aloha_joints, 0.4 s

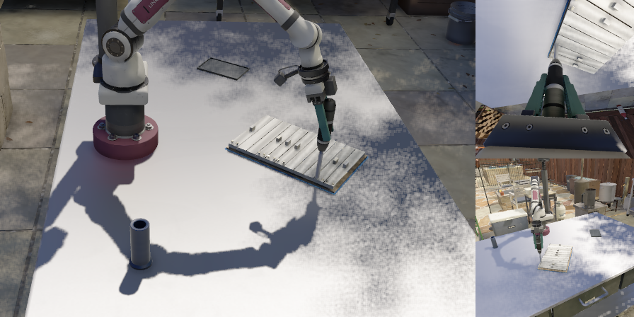R joints 23 34 91 -10 40 -10, 481 -201 157, 31 -13 -94, 40 92 1, 31. Camera 69 -1439 925, 13 82 -56, 99 -12 7
[0.400, 0.589, 1.595, -0.168, 0.699, -0.178, 0.39]

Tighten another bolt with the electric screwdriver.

[0.398, 0.595, 1.597, -0.180, 0.693, -0.165, 0.00]
